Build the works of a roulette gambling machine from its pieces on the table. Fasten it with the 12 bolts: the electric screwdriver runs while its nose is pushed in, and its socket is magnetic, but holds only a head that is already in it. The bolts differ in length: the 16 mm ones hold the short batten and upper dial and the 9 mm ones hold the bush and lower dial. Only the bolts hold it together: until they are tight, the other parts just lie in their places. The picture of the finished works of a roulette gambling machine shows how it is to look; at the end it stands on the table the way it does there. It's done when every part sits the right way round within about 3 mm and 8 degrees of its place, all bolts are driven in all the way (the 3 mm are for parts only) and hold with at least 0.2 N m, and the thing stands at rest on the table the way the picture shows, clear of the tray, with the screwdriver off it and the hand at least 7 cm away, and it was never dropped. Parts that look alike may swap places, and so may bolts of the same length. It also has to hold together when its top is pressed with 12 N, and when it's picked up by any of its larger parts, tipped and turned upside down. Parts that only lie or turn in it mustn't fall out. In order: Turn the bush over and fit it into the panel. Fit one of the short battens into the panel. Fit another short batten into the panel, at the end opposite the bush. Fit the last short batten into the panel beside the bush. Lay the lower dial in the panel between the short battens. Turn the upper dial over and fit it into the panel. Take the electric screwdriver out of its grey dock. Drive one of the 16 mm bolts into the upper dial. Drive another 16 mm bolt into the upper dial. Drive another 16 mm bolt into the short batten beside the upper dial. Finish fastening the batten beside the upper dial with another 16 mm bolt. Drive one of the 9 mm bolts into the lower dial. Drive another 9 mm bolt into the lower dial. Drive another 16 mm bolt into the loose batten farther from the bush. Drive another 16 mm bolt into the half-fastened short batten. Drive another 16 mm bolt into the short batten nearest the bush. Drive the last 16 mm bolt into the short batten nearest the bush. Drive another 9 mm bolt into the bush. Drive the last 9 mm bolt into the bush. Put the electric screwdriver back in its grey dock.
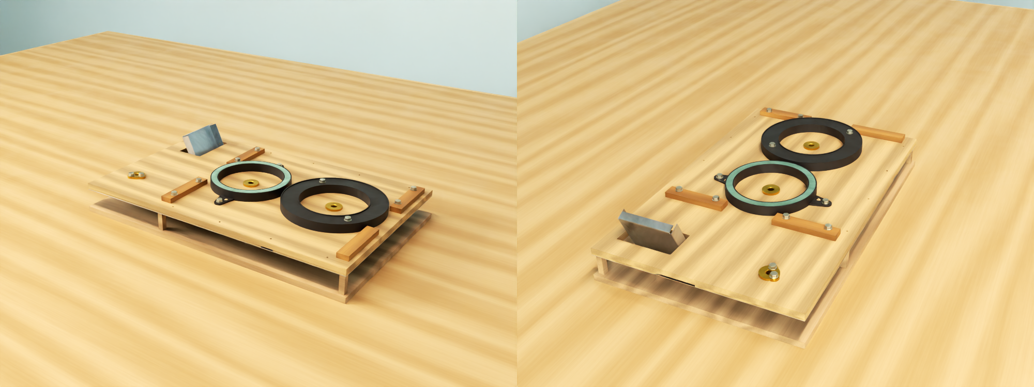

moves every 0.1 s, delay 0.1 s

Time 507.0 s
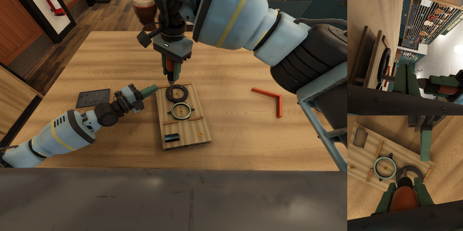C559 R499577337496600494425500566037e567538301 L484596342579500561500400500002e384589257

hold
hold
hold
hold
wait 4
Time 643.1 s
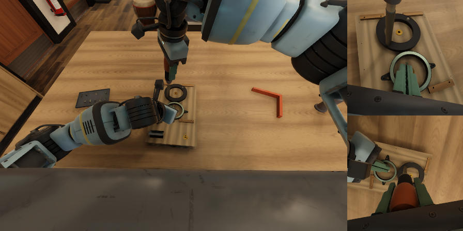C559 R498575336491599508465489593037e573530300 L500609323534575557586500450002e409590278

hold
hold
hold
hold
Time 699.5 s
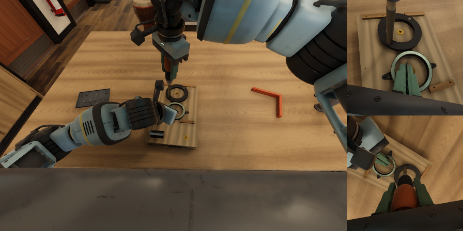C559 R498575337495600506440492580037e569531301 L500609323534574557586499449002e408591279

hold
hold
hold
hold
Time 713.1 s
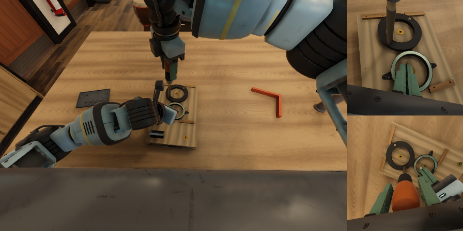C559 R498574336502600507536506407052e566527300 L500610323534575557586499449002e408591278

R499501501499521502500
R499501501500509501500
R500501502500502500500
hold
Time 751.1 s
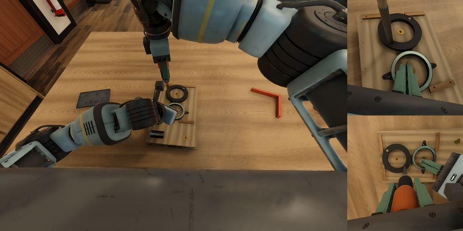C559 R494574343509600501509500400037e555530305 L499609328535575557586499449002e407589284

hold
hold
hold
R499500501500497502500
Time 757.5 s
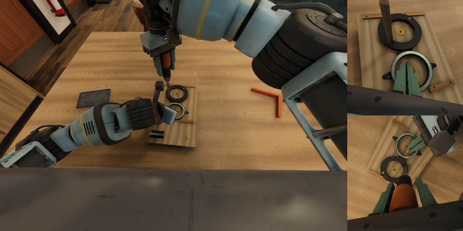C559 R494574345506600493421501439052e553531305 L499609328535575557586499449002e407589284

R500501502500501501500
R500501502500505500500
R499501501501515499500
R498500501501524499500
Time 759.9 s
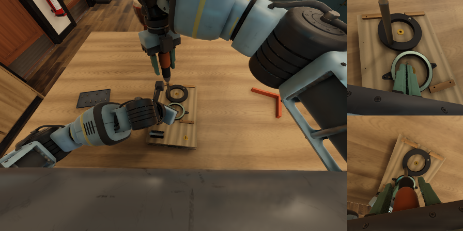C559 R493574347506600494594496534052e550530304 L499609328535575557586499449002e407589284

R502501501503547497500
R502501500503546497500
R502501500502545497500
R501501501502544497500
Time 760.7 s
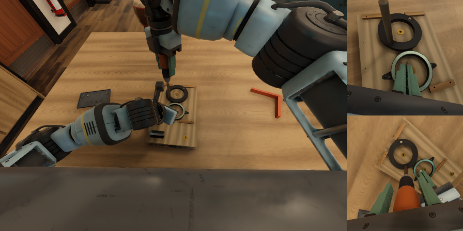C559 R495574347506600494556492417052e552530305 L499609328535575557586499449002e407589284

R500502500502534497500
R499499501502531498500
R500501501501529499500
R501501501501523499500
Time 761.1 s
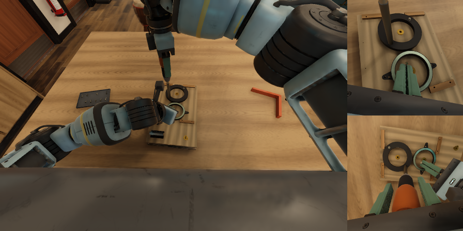C559 R491574342506600493510493401052e549530300 L495609324535575557586499448002e403590280

R500501501501512499500
hold
hold
hold
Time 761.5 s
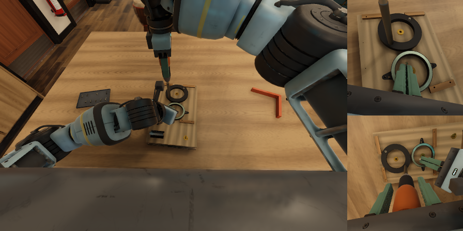C559 R495574346506600494500494400052e553529305 L499609328535575557586499448002e407589284

R500500502499500500500
hold
R499501501
R499502499
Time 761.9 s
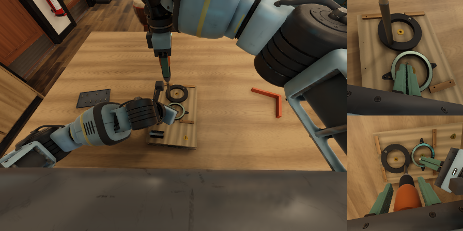C559 R495573346506600493499493400052e553529305 L499609328535575557586499448002e407589284

R499502499500500500460
R499502501500500500460
R499501502500500499460
R500501501500500499463
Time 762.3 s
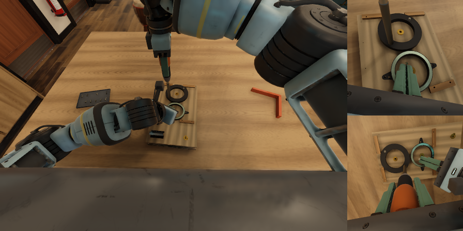C559 R494574346507600493499493400037e552529305 L499609328535575557586499448002e407589284

hold
R500500501
hold
hold
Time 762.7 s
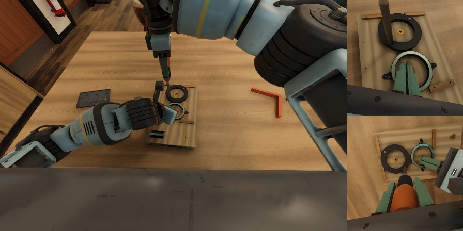C559 R491574341507600494499494400037e549530300 L495609324535575557586500448002e403590280

hold
hold
hold
R499502502
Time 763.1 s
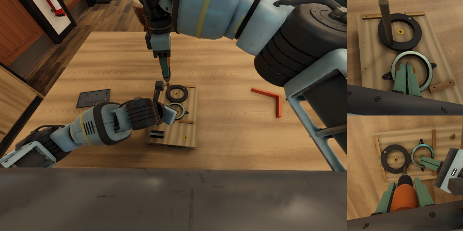C559 R491574341507600494499494400037e549530300 L495609324535575557586500448002e403590280

R499501502
R499501501499496501500
R498501501500487501500
R497502500500481501500
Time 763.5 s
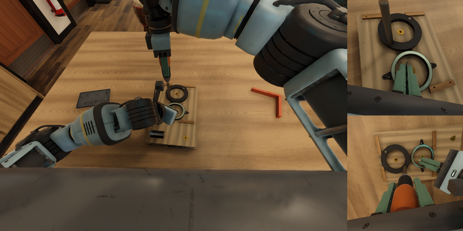C559 R494573345508600494508493401037e552529305 L499609328535575557586500449002e407589284

R497502500500478501500
R498502500500477501500
R498503500499476501500
R498503500499476501500
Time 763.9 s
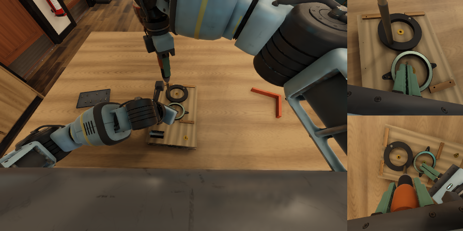C559 R494574345510599497542493409037e552529305 L499609328535575557586500449002e407589284

R499502500500475501500
R499502499500474501500
R499502500499473502500
R499502500499472501500
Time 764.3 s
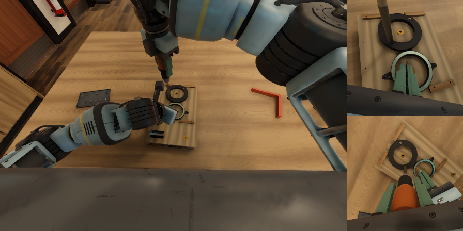C559 R494573344510599501573493432037e553529305 L499609328535575557586500449002e407589284

R499502500499472501500
R500503499499471501500
R500503499499470501500
R500503499499469501500
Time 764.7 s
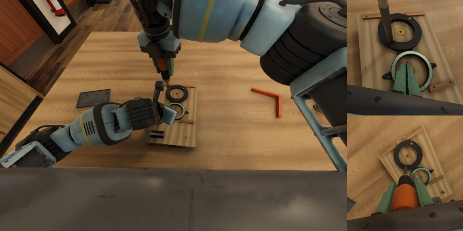C559 R494574343509599505595493471037e556529305 L499609328535575557586500449002e407589284

R501503499499469501500
R501503499499469501500
R501503499499468501500
R501502499499468500500
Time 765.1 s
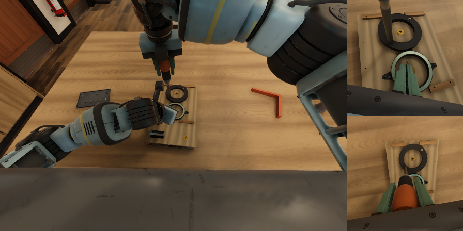C559 R494574343506599509598493518037e560529305 L499609328535575557586500449002e407589284

R501502499499468500500
R501502499498467500500
R502502499498466500500
R502502499499466499500e509499500
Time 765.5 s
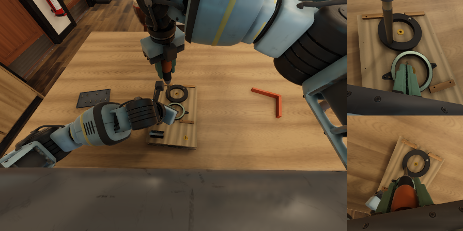C559 R491574338501599510577493563037e560530301 L495609324535575557586499448002e403590280

R503502500499467499500 Le500503498
R503501501499467499500
R503501502499466499500
R503501502500466499500
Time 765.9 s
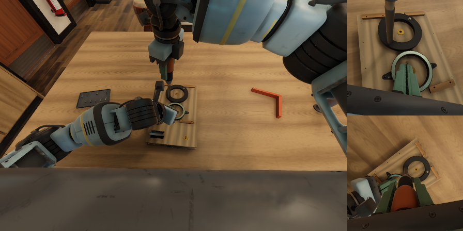C559 R497575337495599509529493595037e569530301 L500610323534575557586500449002e408591278

R504501503500467499500
R504501503500467499500
R503501503500468499500
R502501504500468499500
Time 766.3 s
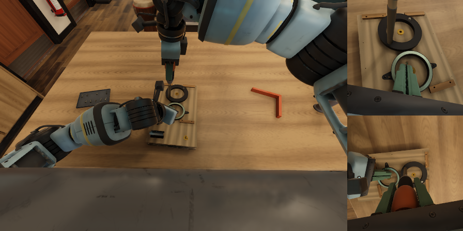C559 R493574338491600505481494598036e566531301 L495609324535575557586500448002e403590280

R502501505501467499500
R502502505501468499500
R502503505501469499500
R501502505501469499500
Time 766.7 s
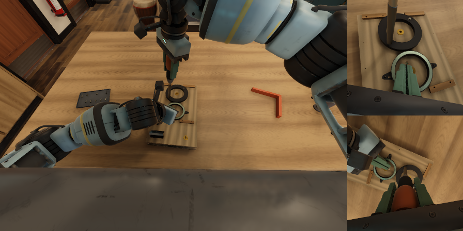C559 R494574339491600501442494581037e565532301 L495609324535575557586500448002e403590280

R500502506501470500500
R499502505502470500500
R499502505502471500500
R499502505502471501500
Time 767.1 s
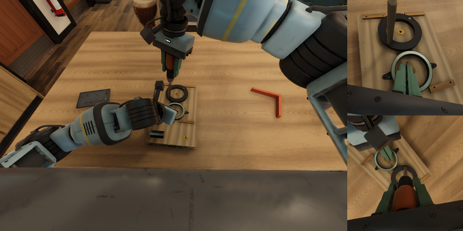C559 R494574340491600497412494546037e563533301 L495609324535575557586500448002e403590280

R499502505501472501500
R498502505501473501500
R498503505501473501500
R497502504501474501500
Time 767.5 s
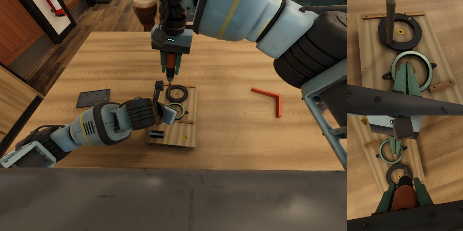C559 R494574341493600493400494506037e560533301 L495609324535575557586500448002e403590280

R497503504502475501500
R496502503501476501500
R496501503501477501500
R496501503501478501500
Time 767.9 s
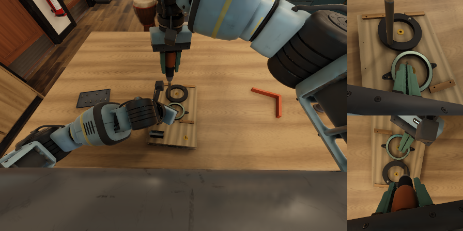C559 R493574341497600492405495470037e556532301 L495609324535575557586500448002e403590280

R497502503500478502500
R497502503500483502500
R498502502501492502500
R498503502500498502500
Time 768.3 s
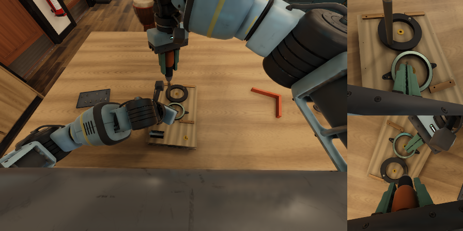C559 R493574341499600491415494448037e555532301 L495609324535575557586500448002e403590280

R498502502
hold
hold
hold
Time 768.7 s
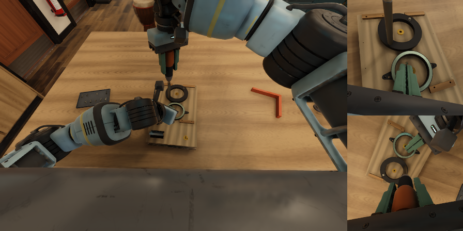C559 R493574341498600491415494447037e555532301 L495609324535575557586500448002e403590280

R498503502
R498503502500501501516
hold
hold
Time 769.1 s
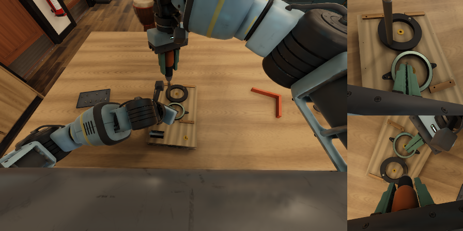C559 R493574342498600491415494448052e554532301 L495609324535575557586499448002e403590280

R500501501500500501500
R500501501500501500500
R499501501500510499500
R499500501499521499500
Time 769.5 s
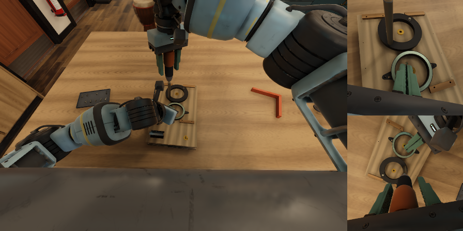C559 R493574341498600491412494453052e555532301 L495609324535575557586500448002e403590280

R499500501499528498500
R499501502499530497500
R498501501499532497500
R498501501499535497500
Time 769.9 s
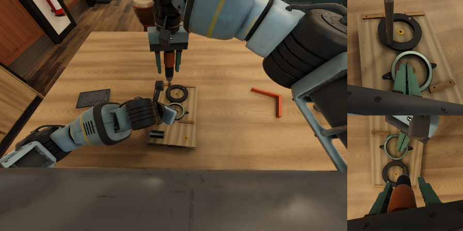C559 R492574341497600491400497497052e555532301 L495609324535575557586499448002e403590280

R499501502500537497500
R499501502500539497500
R499501502499541497500
R499501502499542497500
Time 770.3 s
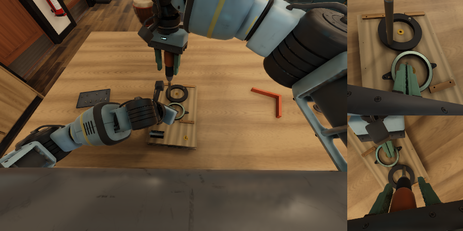C559 R492574342497600492415502553052e555532301 L495609324535575557586500448002e403590280

R499501502499544497500
R499501502499545497500
R499501503499546496500
R499501503499547496500
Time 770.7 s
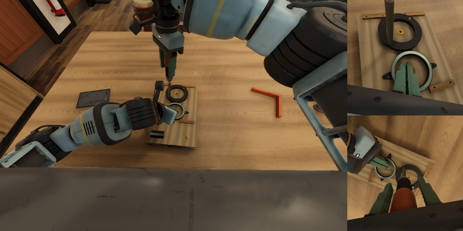C559 R492574342497600493469506595052e554531301 L495609324535575557586500448002e403590280

R500502502499548496500
R501502502499550496500
R501501503499550497500
R501501503499549497500
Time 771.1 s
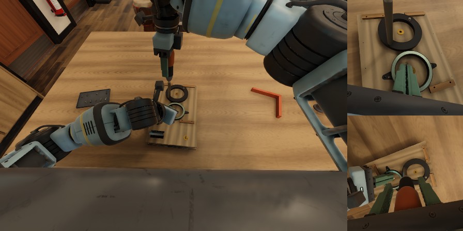C559 R492575343497600494542507591052e554531301 L495609324535575557586500448002e403590280

R501501503498549496500
R501501503498549496500
R501501502499549496500
R501501502499549496500
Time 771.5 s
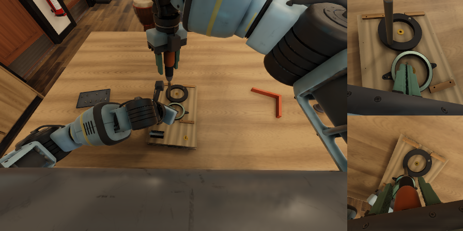C559 R493575343498600493593504537052e554530301 L495609324535575557586500448002e403590280

R500501502499547496500
R500501501499546496500
R500501500499545496500e501494499
R501500500499544497500
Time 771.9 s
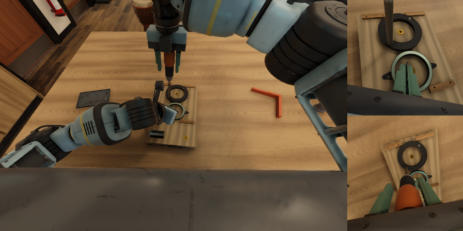C559 R493575343499600493595499468052e554528301 L495609324535575557586500448002e403590280

R501500501499542497500
R501501501499540497500
R500502500499538497500
R500501500498536497500
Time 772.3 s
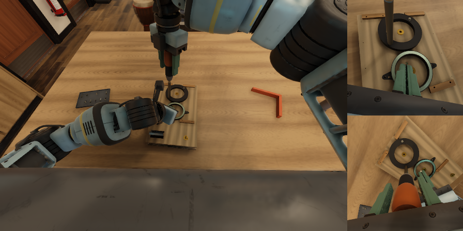C559 R498575342499600493559495420052e560528300 L500610323534575557586500449002e408591278

R500500501498534497500
R500501501499531497500
R500501501500529497500
R500501501499526498500
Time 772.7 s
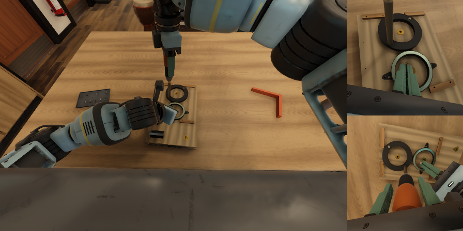C559 R498575342499600492509492401052e560527300 L500610323534575557586500449002e408591278

R500501501499517499500
hold
hold
hold
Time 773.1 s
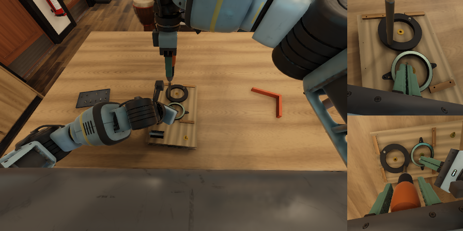C559 R498575341499600491499491400052e560527300 L500610323534575557586500449002e408591278

hold
hold
R501501502500500501500
R503501502500500503460
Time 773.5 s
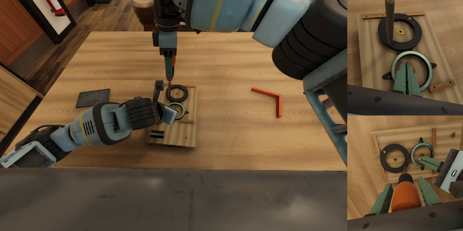C559 R498575342497600492499492400052e560527300 L500610323534575557586499449002e408591278

R503501502499500503460
R501501501499500501460
R500501501500500500463
hold
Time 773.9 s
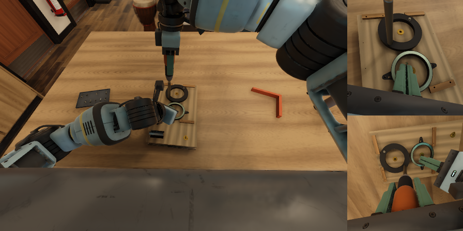C559 R499575341495599491500491400037e562527300 L500610323534575557586500449002e408591278

R500500502
hold
R500501502
R501500502
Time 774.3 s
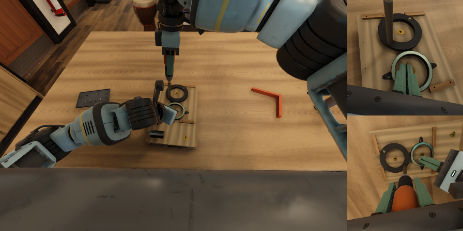C559 R499575342495599491500491400037e562527300 L500610323534575557586500449002e408591278

R501501502
R500500502
hold
hold
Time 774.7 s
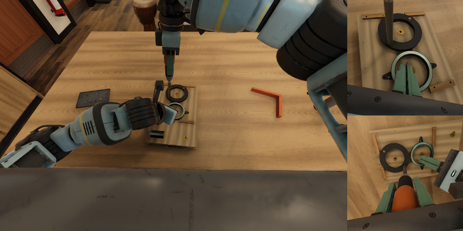C559 R499575342495599491500491400037e562527300 L500610323534575557586500449002e408591278

R500500502500498499500
R500501502500490499500
R499500502501482499500
R498500502500478499500
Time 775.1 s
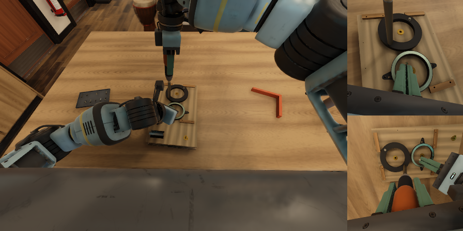C559 R498575342496599490514491401037e561528300 L500610323534575557586499449002e408591278

R498500502500477499500
R497500501501476499500
R498501502500476500500
R497501502500475500500
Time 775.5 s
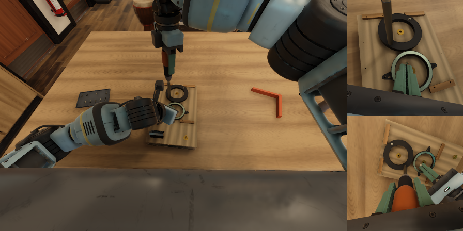C559 R497575342500599490548491413037e557528300 L500610323534575557586500449002e408591278

R497501501500474499500
R497501501500474499500
R498501501500473500500
R498501500500472500500
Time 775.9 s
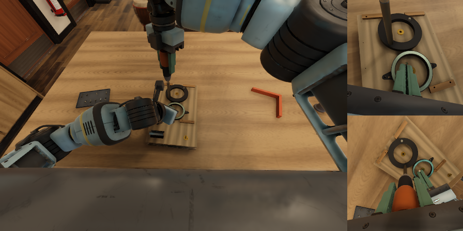C559 R496574342504600491582491443037e554528300 L500610323534575557586500449002e408591278

R498501500500471499500
R497501500500471499500
R498501500500470499500
R498501499500469499500
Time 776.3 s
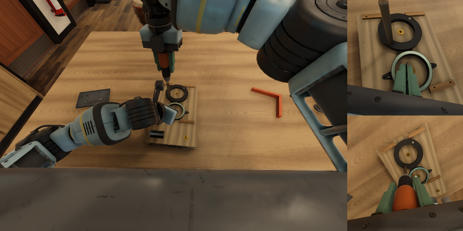C559 R495574341508600494598491485037e553527300 L500610323534575557586500449002e408591279

R498501499500469499500
R499502498500469500500
R499502498500468500500
R499503499500468500500
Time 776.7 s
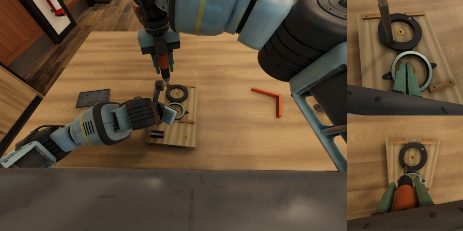C559 R494574340510600498596491527037e554527300 L500610323534575557586500449002e408591278

R499502499500468499500
R500501499500467499500
R500501499500467500500
R501501499500467500500
